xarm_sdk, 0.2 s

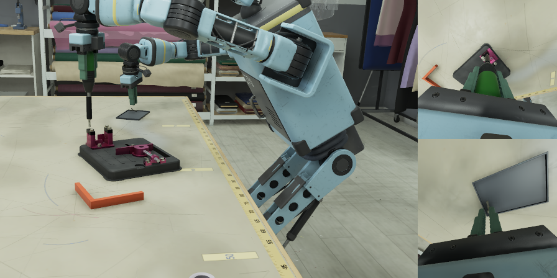R 501 -441 48, -8 -12 -99, 46 87 -14, 11. L 650 119 247, 1 -1 -100, -54 -84 0, 36. Base. Camera 567 1636 488, -18 -94 -28, -98 18 4
right.set_servo_cartesian([501.0, -441.0, 47.7, -171.8, -0.7, 151.9])
right.set_gripper_position(82)
left.set_servo_cartesian([650.3, 118.7, 247.2, 179.9, -0.6, -32.5])
left.set_gripper_position(275)
base.move(0.0, 0.0, 0.0)

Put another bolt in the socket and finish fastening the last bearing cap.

right.set_servo_cartesian([500.8, -440.9, 47.9, -171.8, -0.7, 151.9])
left.set_servo_cartesian([649.4, 119.1, 242.6, 179.9, -0.6, -32.6])
left.set_gripper_position(0)
base.move(0.0, 0.2, 0.0)
